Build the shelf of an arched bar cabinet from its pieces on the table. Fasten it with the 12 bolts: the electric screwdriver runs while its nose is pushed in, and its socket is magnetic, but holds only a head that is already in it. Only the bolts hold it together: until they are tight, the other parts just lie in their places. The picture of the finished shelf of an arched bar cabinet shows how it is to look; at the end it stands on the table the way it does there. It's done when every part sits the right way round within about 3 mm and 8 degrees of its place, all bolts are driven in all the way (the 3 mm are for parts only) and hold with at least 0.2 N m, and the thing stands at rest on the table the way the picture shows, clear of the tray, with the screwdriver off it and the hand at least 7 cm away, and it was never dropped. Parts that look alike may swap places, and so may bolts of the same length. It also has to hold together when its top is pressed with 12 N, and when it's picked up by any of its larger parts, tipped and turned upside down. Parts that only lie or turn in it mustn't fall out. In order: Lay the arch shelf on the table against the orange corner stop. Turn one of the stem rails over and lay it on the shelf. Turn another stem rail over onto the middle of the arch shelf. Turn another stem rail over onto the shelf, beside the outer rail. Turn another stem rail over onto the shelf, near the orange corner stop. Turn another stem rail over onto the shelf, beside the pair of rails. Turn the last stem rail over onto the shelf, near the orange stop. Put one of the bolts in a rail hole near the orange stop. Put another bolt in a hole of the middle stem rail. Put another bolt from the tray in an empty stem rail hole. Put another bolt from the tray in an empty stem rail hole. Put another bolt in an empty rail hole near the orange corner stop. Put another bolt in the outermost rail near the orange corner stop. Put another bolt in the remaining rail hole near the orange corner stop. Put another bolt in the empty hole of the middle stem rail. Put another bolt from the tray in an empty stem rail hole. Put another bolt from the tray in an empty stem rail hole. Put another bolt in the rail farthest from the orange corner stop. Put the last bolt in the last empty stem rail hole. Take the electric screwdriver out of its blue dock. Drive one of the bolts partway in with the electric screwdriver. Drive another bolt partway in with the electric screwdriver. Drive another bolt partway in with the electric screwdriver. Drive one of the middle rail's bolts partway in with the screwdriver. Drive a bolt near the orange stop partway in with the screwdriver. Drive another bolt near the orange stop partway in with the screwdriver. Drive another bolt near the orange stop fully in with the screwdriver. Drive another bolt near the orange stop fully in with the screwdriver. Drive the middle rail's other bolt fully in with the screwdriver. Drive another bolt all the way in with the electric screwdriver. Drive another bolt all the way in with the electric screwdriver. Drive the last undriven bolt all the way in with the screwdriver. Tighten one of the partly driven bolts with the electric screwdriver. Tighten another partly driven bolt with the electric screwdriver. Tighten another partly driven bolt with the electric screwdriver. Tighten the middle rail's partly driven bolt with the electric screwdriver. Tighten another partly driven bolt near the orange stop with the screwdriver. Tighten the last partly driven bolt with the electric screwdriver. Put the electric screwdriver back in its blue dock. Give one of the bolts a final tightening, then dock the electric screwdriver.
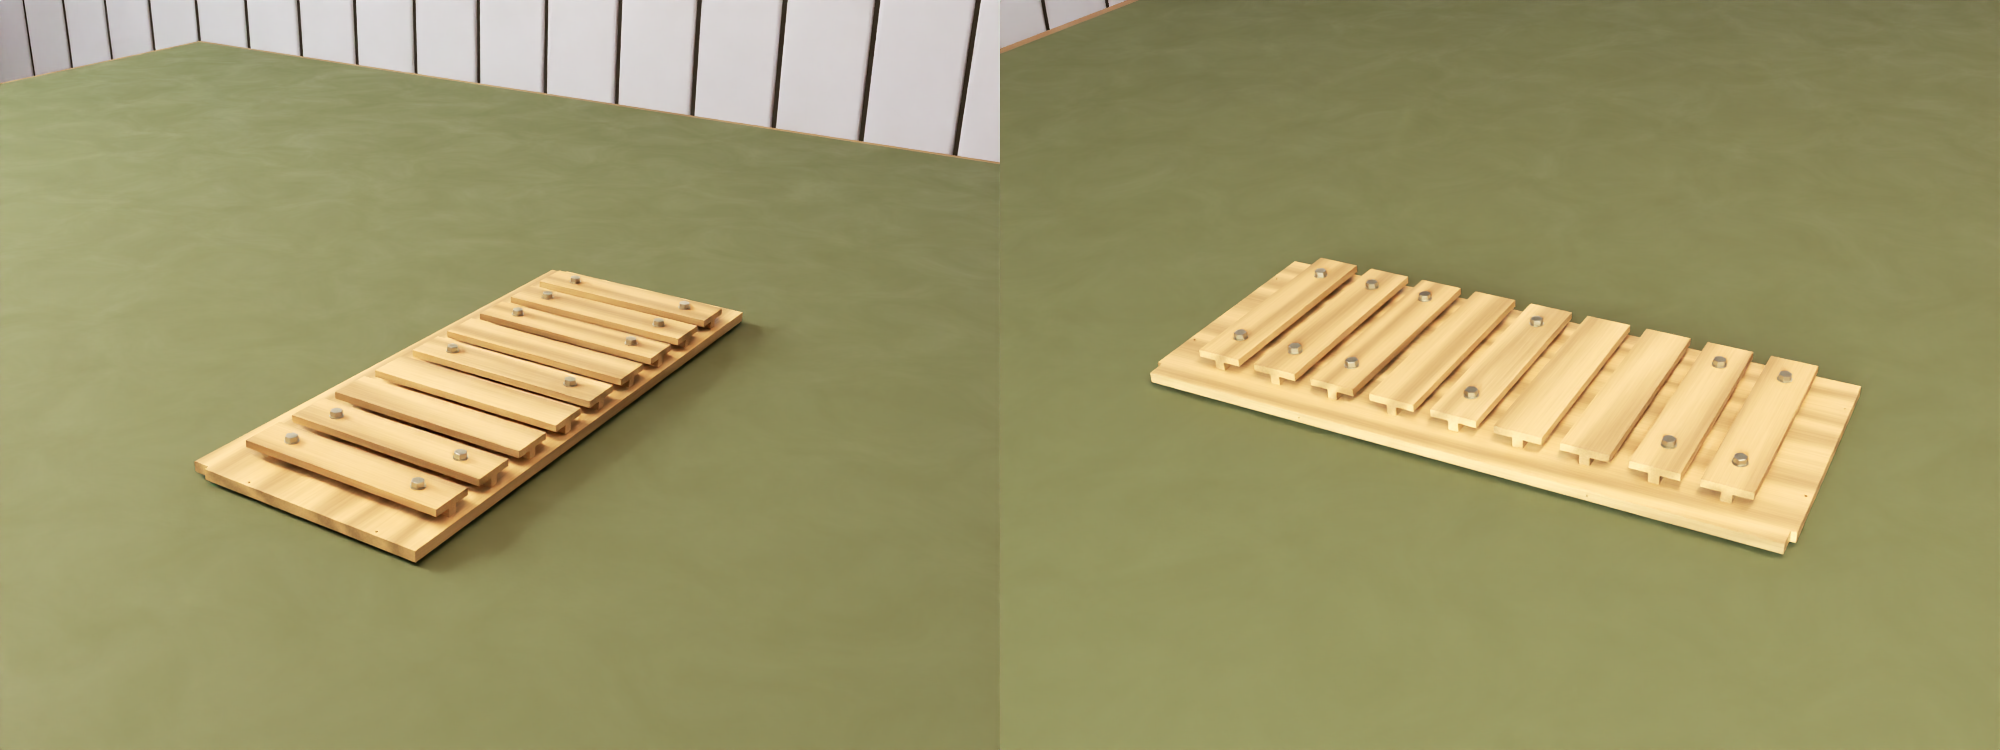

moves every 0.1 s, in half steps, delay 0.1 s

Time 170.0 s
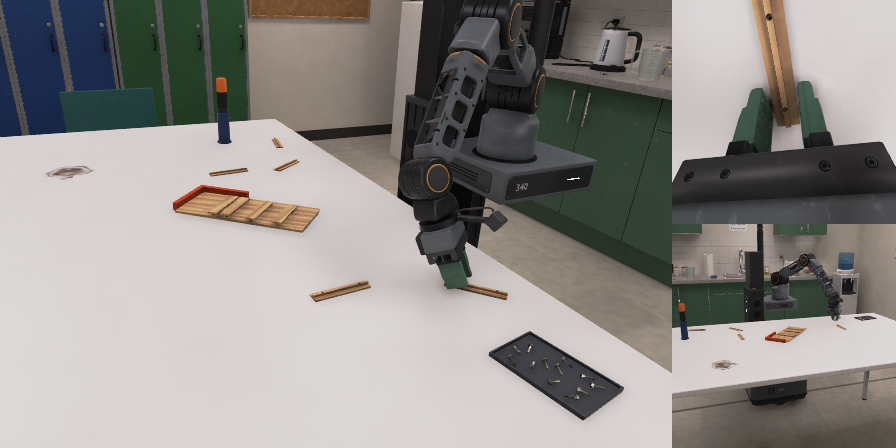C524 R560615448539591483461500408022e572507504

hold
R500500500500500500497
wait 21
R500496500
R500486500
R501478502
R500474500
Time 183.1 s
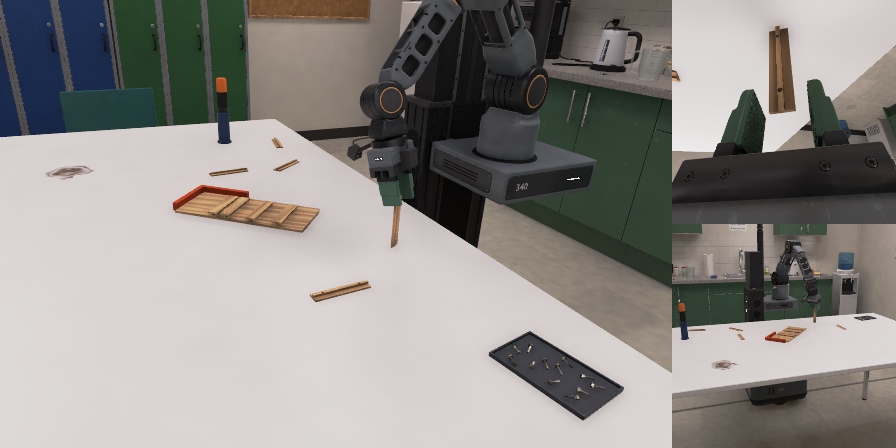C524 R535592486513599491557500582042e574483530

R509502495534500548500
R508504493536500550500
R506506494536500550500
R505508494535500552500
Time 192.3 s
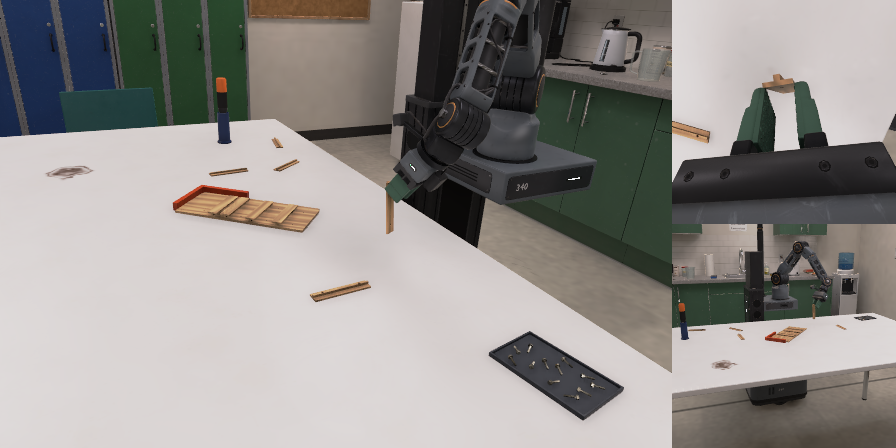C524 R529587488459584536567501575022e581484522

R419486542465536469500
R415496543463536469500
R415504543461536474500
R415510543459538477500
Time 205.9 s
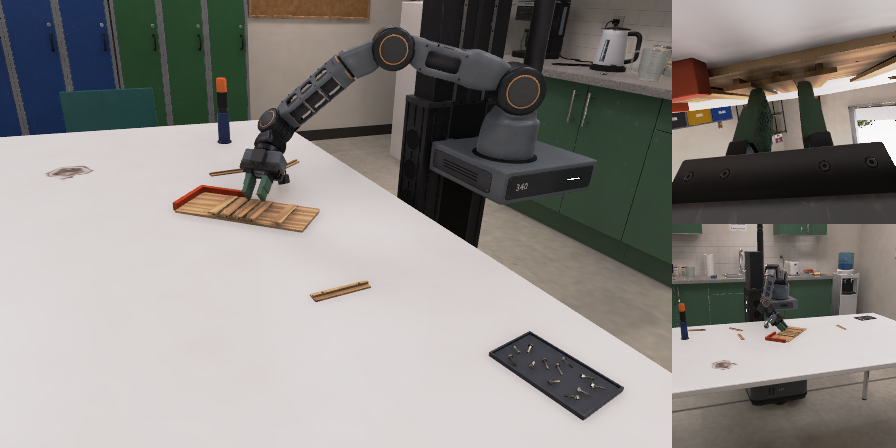C524 R454609530480568429596498471027e534525564

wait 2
R500496500
R500490500
R500486500
R500484500
R500486500
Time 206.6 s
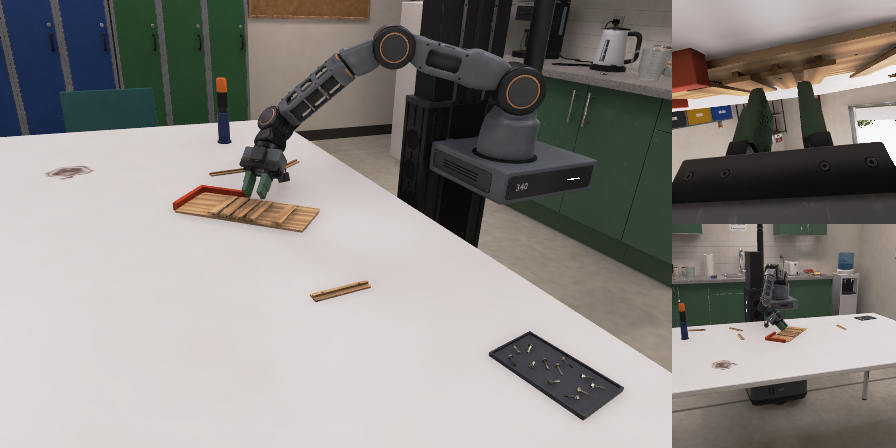C524 R454607530480568429596498471027e534524564

hold
hold
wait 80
R502498499500498500500
R506498494502494501500
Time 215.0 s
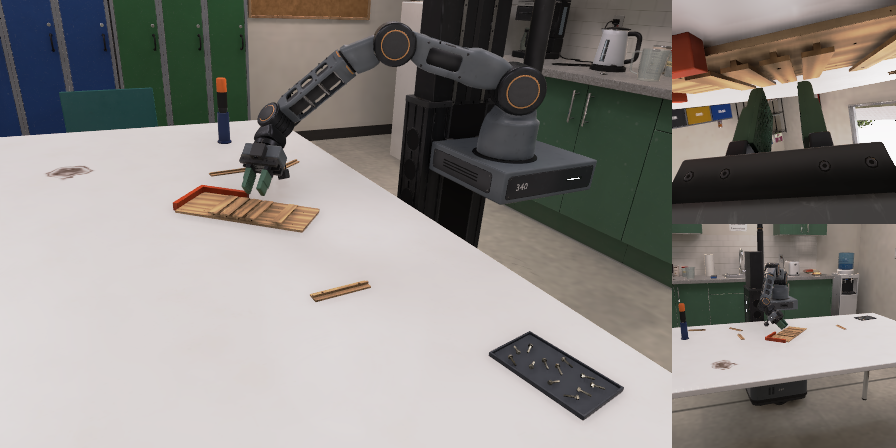C524 R454605530480568429596498472027e534523564

R510496484506488506509
R520492469510478514500
R530488455515468521500
R537484443520458525500
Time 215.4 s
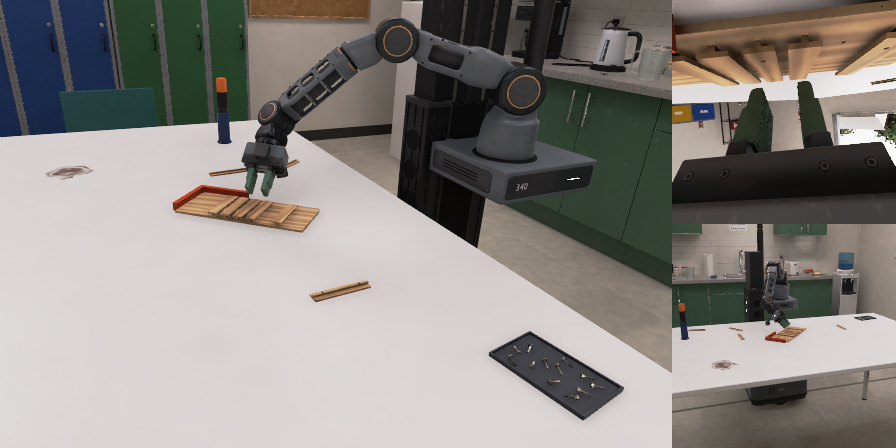C524 R459604523484571431599509487032e536519560

R541484435523454528500
R545488430524452530500
R547494429524450530500
R545498430524450530500
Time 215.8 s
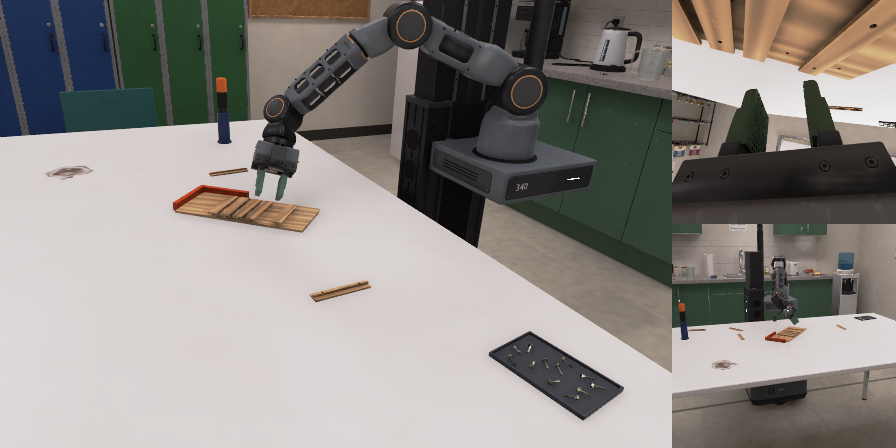C524 R468601508490580441592530526036e540510550

R545500428524450530500
R547500427524450530500
R548502425526450530500
R548502425524452530500
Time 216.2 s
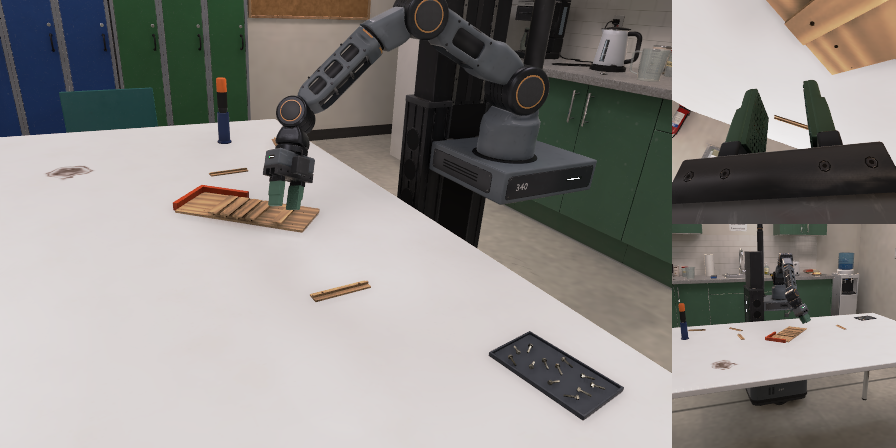C524 R478602492491588453566541563036e546505539

R550502424524452530500
R552502423524450530500
R554504423524450530500
R551504421524452530500
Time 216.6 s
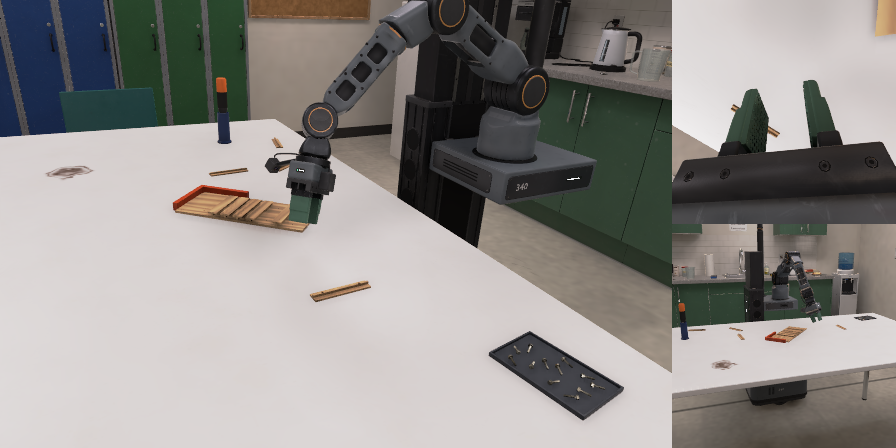C524 R490603476485593465527538589036e553502527

R553502421523452528500
R555502420523450528500
R555502420524450530500
R556504422524452530500
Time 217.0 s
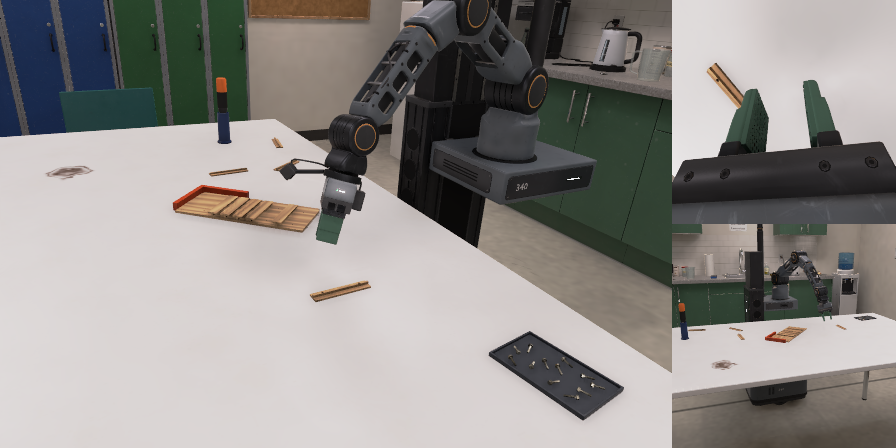C524 R502603458475594475485522596036e562503516

R551506428521456529500
R544508440518462524500
R534508454514470519500
R521512473509482510500
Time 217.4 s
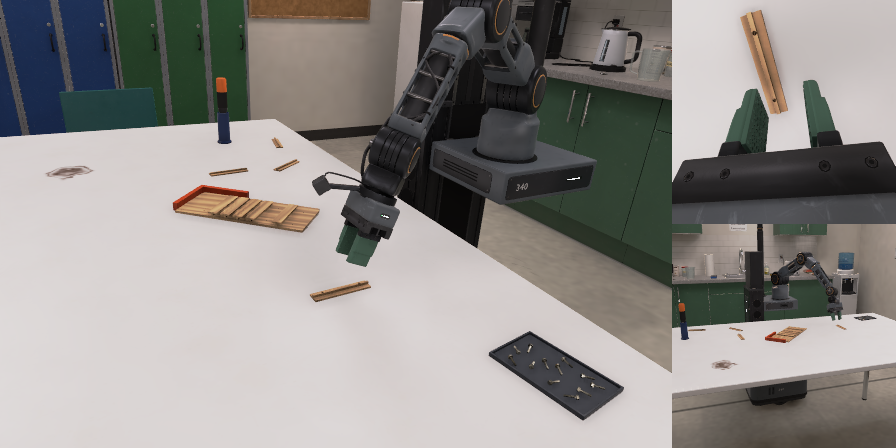C524 R511605445464591479455503590036e569505508

R510518486504492505500
R503514495
R499504498500500500500
hold
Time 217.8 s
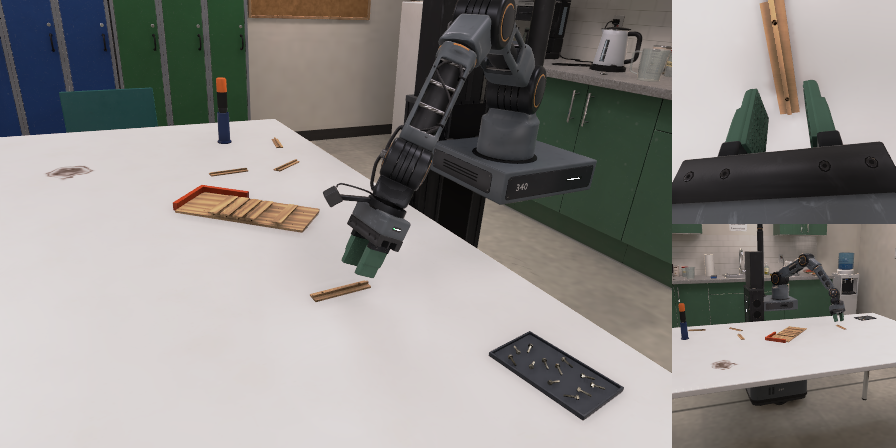C524 R513607443463591480452500588036e569507506

R501500502
hold
hold
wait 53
R500506500
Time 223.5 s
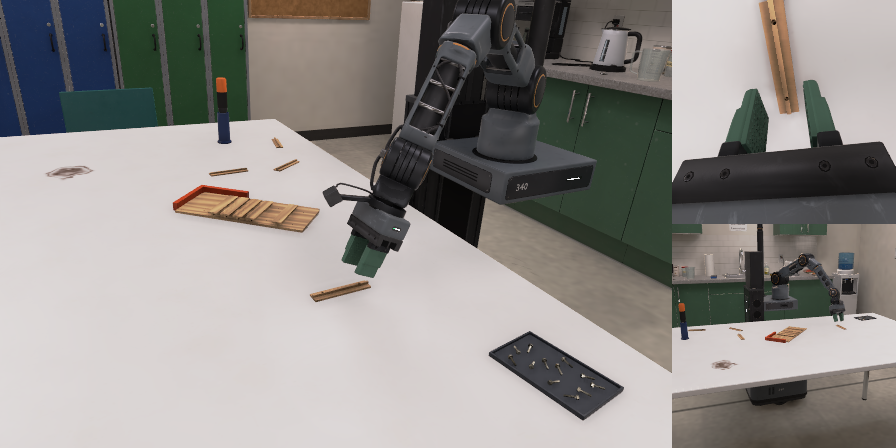C524 R513607443463591480452500588036e569507506

R499514498
R499522498
R500526500
R500524500
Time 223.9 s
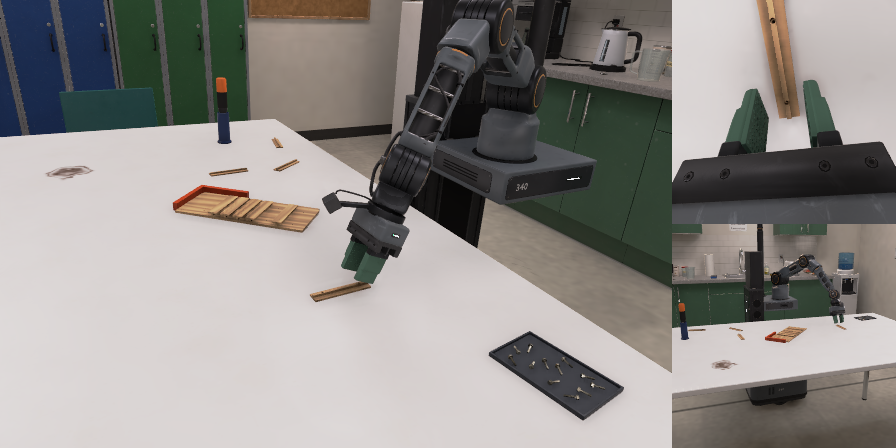C524 R513612443463591480452500588036e568510505

R500518500
R500510500
R500506500
hold
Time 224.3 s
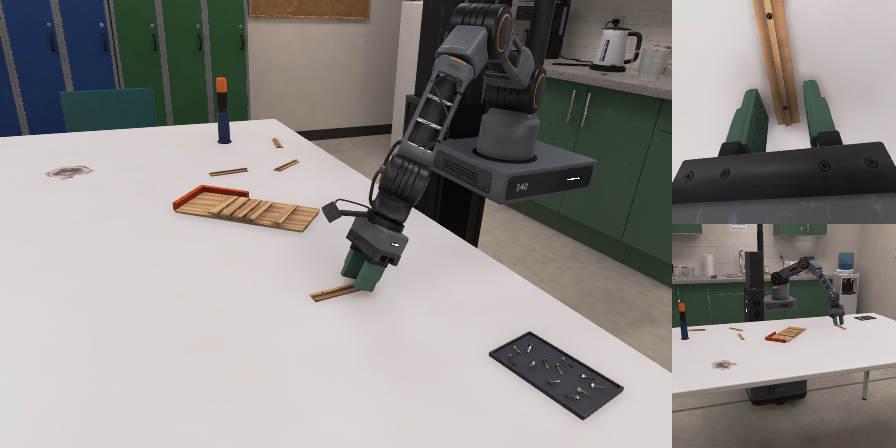C524 R513615443463591480452500588036e568512504

hold
R500500500500500500484
hold
hold
hold
